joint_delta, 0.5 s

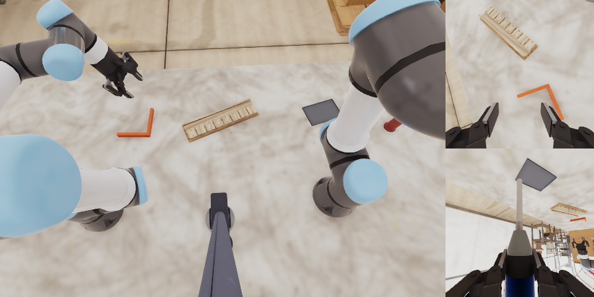R joints -87 -15 117 53 47 -151, 369 -607 301, 64 60 -47, -69 73 -1, 36. L joints -11 -15 124 105 70 -127, 439 276 211, 0 -34 -94, -91 40 -14, 67. Camera -100 -3 841, 41 -2 -91, -6 -100 0

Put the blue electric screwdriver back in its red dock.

R446622402508521479465 L502500499500502502500
